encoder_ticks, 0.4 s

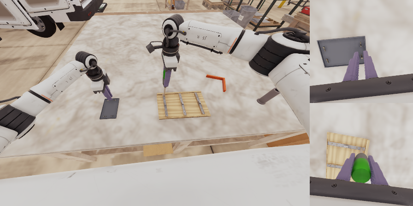R joints 88 21 -89 71 -92 89 -39, 556 -111 152, 1 2 -100, 100 -1 1, 37. L joints 60 30 -60 71 -120 92 -56, 566 231 45, 4 0 -100, 100 2 4, 14. Torso joints 358. Base. Camera 141 -8 556, 56 -6 -82, -11 -99 0
3049,2286,1035,2857,1005,3057,1602,37,2731,2388,1368,2853,683,3096,1414,14,358,0,0,2048

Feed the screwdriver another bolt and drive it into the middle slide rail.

3044,2286,1033,2854,1006,3054,1607,27,2690,2398,1354,2911,636,3034,1462,14,358,0,0,2048
